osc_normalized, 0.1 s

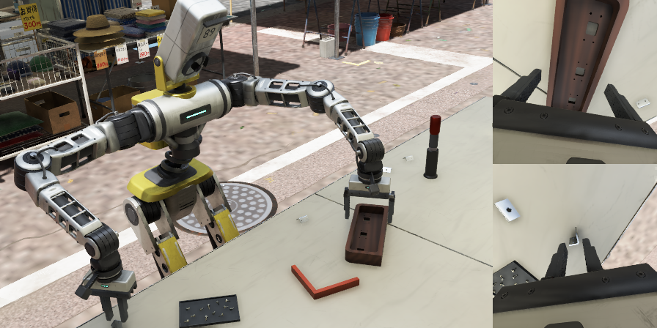R 386 -495 44, 0 0 -100, -82 -57 0, 28. L 590 224 75, 1 0 -100, -87 -50 0, 110. Base. Camera 1399 -932 930, -68 59 -43, 68 73 -6

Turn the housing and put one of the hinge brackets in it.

[0.003, 0.003, -0.024, 0.000, 0.000, 0.000, 0.50, 0.000, 0.000, 0.000, 0.000, 0.000, 0.000, -1.00, 0.000, 0.000, 0.000]
